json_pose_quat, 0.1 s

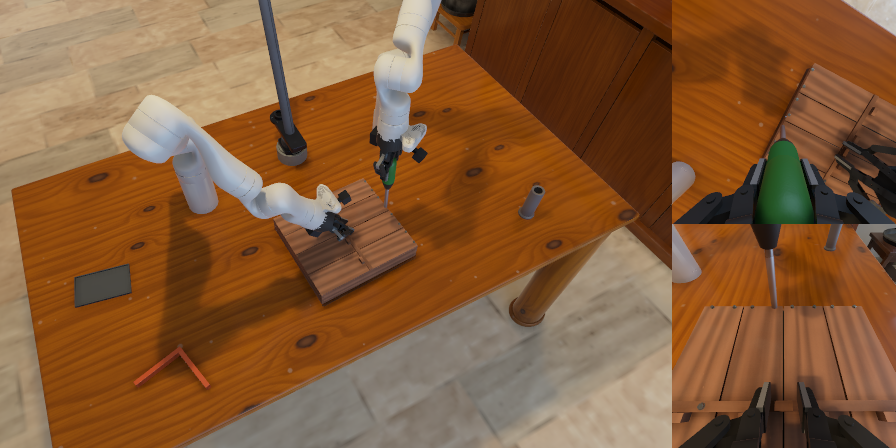R 391 -9 850, -3 64 -77, 100 5 0, 28. L 364 136 986, 1 2 -100, 51 -86 -1, 37. Camera 1078 -391 1966, -51 27 -82, 45 89 1
{"right": {"position": [0.391, -0.009, 0.850], "rotation": [0.247, -0.647, -0.683, -0.234], "gripper": 0.028}, "left": {"position": [0.364, 0.136, 0.986], "rotation": [0.009, -0.965, -0.262, -0.008], "gripper": 0.037}}

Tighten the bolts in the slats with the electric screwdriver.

{"left": {"position": [0.363, 0.136, 0.988], "rotation": [0.010, -0.966, -0.256, -0.007], "gripper": 0.000}}
